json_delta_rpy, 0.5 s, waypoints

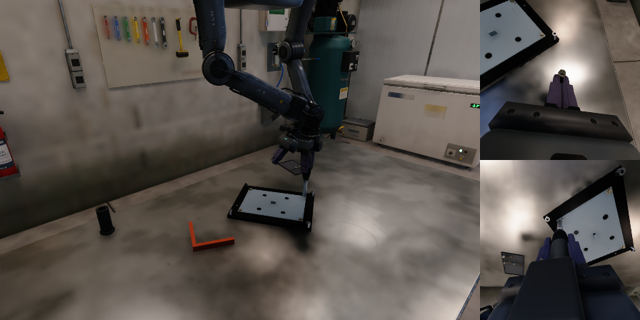R 232 31 148, 1 0 -100, 22 -98 0, 32. L 23 78 93, -17 -66 -73, -97 25 0, 5. Base. Camera 814 -782 608, -70 58 -40, 64 77 -1

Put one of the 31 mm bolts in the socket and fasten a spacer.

{"right": {"position": {"x": 0.0, "y": 0.0, "z": -4.0}, "rotation": {"roll": 0.5, "pitch": 0.2, "yaw": 0.0}, "grip": 0.23}, "left": {"position": {"x": -1.0, "y": -0.1, "z": -0.4}, "grip": 0.00}, "base": {"forward": 0.0, "left": -0.3, "turn_left": 0.0}}
